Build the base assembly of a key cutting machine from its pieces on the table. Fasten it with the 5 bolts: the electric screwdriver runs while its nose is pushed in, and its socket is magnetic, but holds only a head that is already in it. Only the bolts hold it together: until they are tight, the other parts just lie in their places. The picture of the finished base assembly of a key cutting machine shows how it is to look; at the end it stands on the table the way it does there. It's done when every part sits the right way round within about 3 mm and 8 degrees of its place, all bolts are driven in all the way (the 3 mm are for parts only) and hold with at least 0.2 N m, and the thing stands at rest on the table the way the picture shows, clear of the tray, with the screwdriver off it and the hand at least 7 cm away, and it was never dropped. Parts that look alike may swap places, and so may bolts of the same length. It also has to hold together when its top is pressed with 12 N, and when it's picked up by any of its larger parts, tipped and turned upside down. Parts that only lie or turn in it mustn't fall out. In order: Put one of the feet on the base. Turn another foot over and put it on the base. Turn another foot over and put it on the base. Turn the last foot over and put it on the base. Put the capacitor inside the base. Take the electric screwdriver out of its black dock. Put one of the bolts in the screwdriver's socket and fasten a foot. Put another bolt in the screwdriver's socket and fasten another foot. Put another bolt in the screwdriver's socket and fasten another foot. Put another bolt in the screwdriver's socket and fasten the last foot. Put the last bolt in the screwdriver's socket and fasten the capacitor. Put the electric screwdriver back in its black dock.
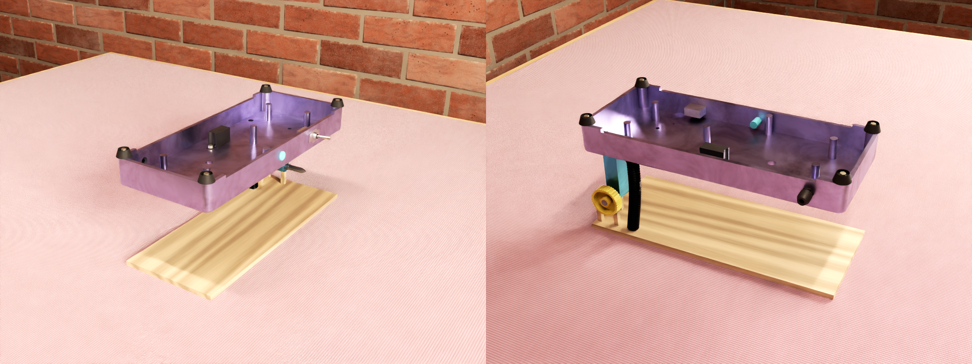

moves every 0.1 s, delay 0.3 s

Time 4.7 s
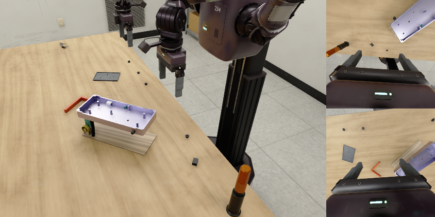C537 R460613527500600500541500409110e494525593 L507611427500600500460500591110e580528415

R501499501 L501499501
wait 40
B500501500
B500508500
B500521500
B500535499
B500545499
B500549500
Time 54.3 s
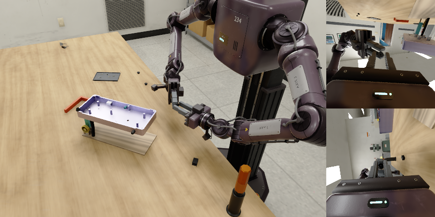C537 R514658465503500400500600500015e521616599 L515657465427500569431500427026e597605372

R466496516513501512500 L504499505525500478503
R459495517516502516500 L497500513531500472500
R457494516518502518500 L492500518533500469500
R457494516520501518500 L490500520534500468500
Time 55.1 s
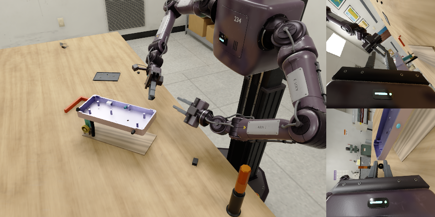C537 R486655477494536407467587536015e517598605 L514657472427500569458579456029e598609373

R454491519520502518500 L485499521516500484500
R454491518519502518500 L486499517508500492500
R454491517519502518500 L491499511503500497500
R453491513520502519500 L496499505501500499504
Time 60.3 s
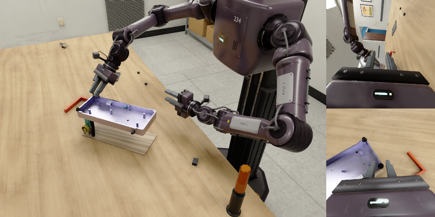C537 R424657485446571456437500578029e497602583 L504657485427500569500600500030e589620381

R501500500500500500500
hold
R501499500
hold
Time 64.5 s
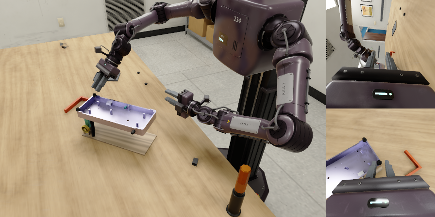C537 R427652490446572457438501579024e499599588 L505657485427500569500600500030e589620381

R515512546504507491500
R515512547504507491500
R515512546504507491500
R516512544503506491500
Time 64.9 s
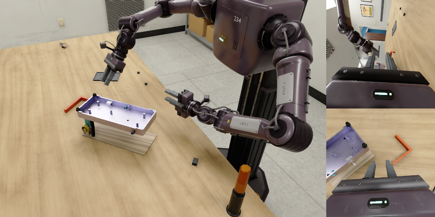C537 R433656509452581466447504585029e506594597 L505657485427500569500600500030e589620381

R516512544503506491500
R515513545504507491500
R515512545504507491500
R516511544504507491500
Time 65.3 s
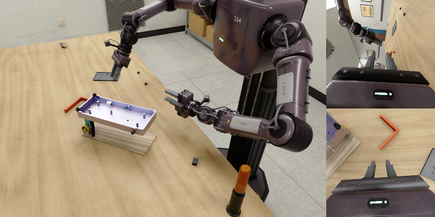C537 R441662532461589476458506590029e515586607 L505657485427500569500600500030e589620381

R517510545504507491500
R518510547504507491505
R518510547504507492500
R517511546504507492500
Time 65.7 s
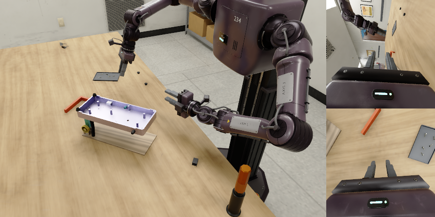C537 R447668550471594484467506594029e520582610 L504657485427500569500600500030e589620381

R516511546504507491500
R516511545504507491500
R517511544504506491497
R517510544503506492500
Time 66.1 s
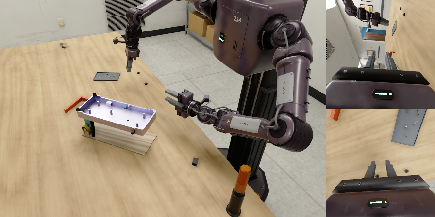C537 R455673574484598493480504598034e526576613 L505657485427500569500600500030e589620381

R514513535503506493500
R510518523502504495500
R506518511
R503514504501501500500
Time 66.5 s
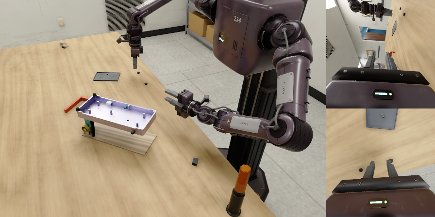C537 R462679593497600498491501600034e527575613 L504657485427500569500600500030e589620381

R502508501
hold
hold
hold
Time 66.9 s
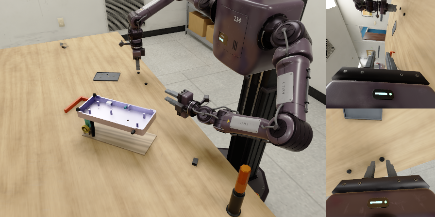C537 R464686598500600500493500600031e526577613 L504657485427500569500600500030e589620381

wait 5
R501501500500500500503
R500505501
R501509502500499500497
R501511502
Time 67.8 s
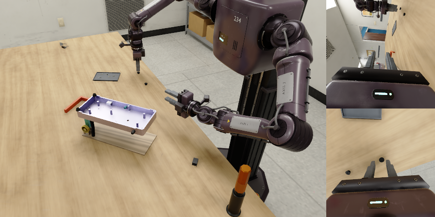C537 R464686598500600500493500600031e525577613 L505657485427500569500600500030e589620381

R501510501500500500494
R501509500
R501507500
R502503500
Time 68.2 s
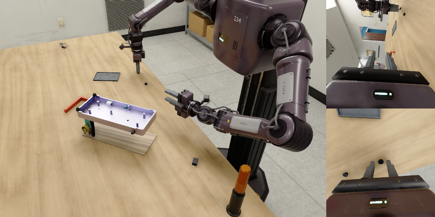C537 R464690599500600500493500600034e524579612 L504657485427500569500600500030e589620381

hold
hold
R501499499500500500474
hold
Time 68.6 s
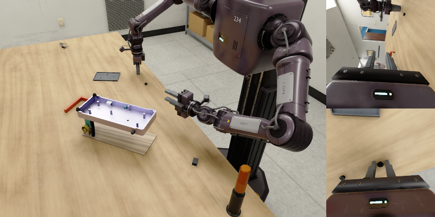C537 R464694599500600500493500600026e523581612 L504657485427500569500600500030e589620381

hold
hold
hold
R501499500
hold
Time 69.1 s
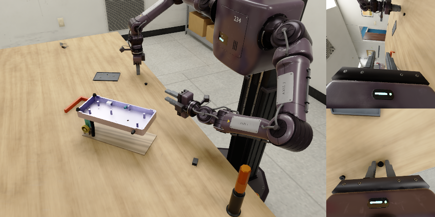C537 R464694599500600500493500600026e523581612 L504657485427500569500600500030e589620381

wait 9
R501498499
R501492499
R501485497500499501500
R505480489496496504500
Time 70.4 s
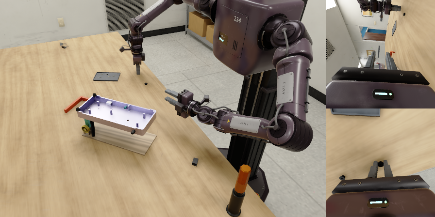C537 R464694599500600500493500600017e523581612 L505657485427500569500600500030e589620381

R508477478492493507500
R512480465488489510500e522475508
R515485454485486513500
R515488448483485515500
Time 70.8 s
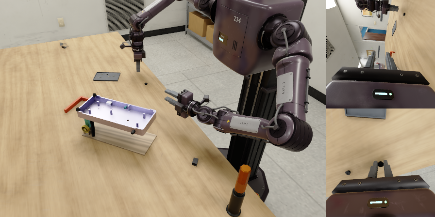C537 R465686594495600494487505599017e528573614 L504657485427500569500600500030e589620381

R516489448482485515500
R517487449482485515500
R518485450482484516500
R518485450483484516500
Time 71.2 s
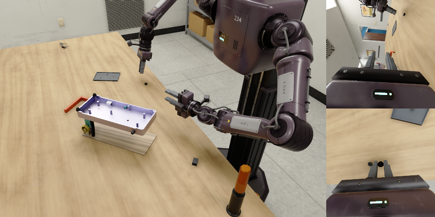C537 R471680572478592468462523590017e537564616 L505657485427500569500600500030e589620381

R518485451483484515500e501505501
R520486450482484515500
R521486448482485515500
R521486449483485515500
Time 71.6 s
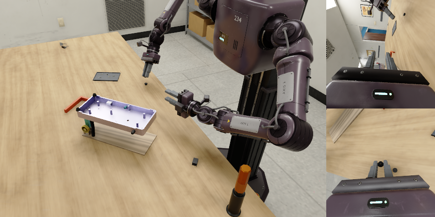C537 R478675553470577443439531573017e540561616 L505657485427500569500600500030e589620381

R521485451483484515500
R521485452483484515500
R521485452483485515500
R522485453483485515500
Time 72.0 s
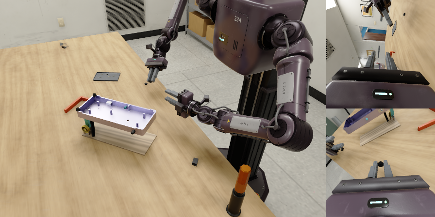C537 R487668528473548416415529544017e534569616 L504657485427500569500600500030e589620381

R522485454483485515500
R522485456484485514500
R521486460486486513500
R516489470489490510500
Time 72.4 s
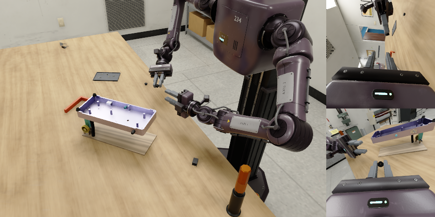C537 R496661506487519403402515516017e525583612 L504657485427500569500600500030e589620381

R510493481493494506500
R506497491497497503500
R503499498499499501500
hold
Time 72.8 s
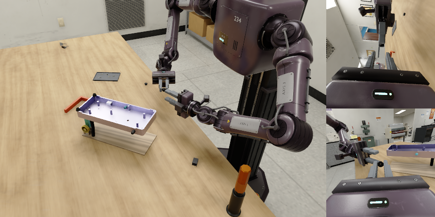C537 R503657493502501400400501498017e519593607 L504657485427500569500600500030e589620381

hold
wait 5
L500499501500500500503
L498499505
L496499508500500500497
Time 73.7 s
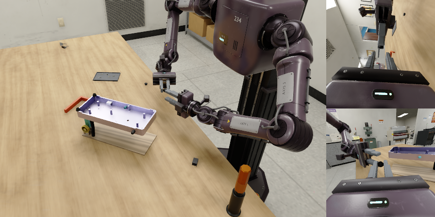C537 R503657492502500400400500498017e519594607 L505657485427500569500600500030e589620381

L496500509
L497501509500500500495
L498500508500500500505
L499499506
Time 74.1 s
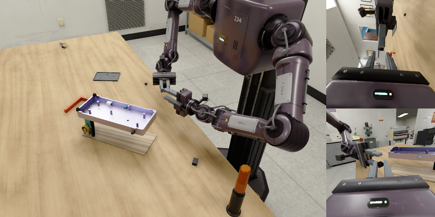C537 R503657492502500400400500498017e519594607 L503657488427500569500600500030e587621382

L500499503
hold
hold
L501499499500500501475
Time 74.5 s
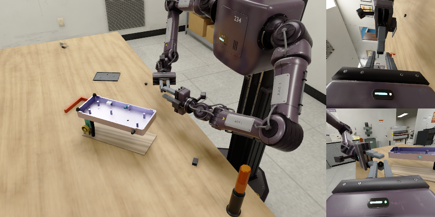C537 R503657492502500400400500498017e519594607 L502657491428500569500600500028e585623384

hold
L501500500500500500500
hold
hold
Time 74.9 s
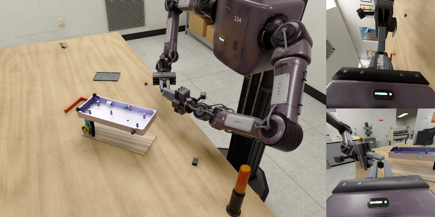C537 R503657492502500400400500498017e519594607 L502657491428500569499600500015e585623384

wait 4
R501499499500500501515
R501499499500500501509
hold
hold
R501499499500500500500
hold
hold
L502499499
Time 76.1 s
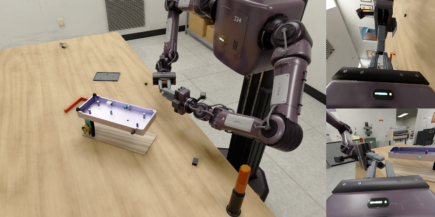C537 R503657492502500400400500498026e519594607 L502657491428500569500600500015e585623385

hold
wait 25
R501500502 L501499497
R500500509 L500499492499500500500
R497501516503502498500 L499496485494500500500
